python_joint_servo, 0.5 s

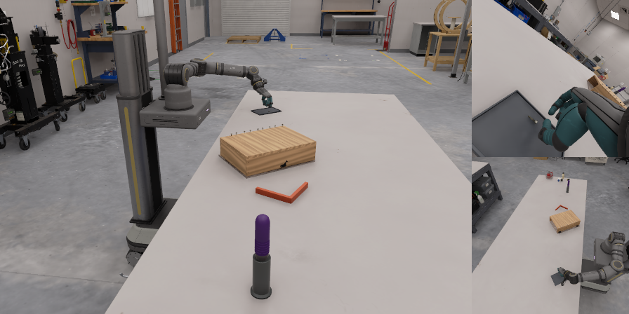R joints -90 91 -81 71 47 65 83, 470 326 32, 11 0 -99, 65 -76 7, 4, tips 15 28 90, 15 51 91, 6 36 62. Torso joints 505. Base. Camera 660 -1705 607, -17 90 -40, 98 18 -1
arm.servo_j([-1.574, 1.584, -1.408, 1.231, 0.824, 1.142, 1.446])
arm.gripper.move(0.004)
arm.move_thumb(0.015, 0.028, 0.090)
arm.move_index(0.015, 0.051, 0.091)
arm.move_middle(0.006, 0.036, 0.062)
torso.move(0.505)
base.move(0.000, 0.000, 0.000)

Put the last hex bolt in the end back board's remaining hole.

arm.servo_j([-1.557, 1.602, -1.395, 1.205, 0.825, 1.138, 1.462])
arm.move_thumb(0.014, 0.028, 0.090)
arm.move_middle(0.006, 0.037, 0.062)
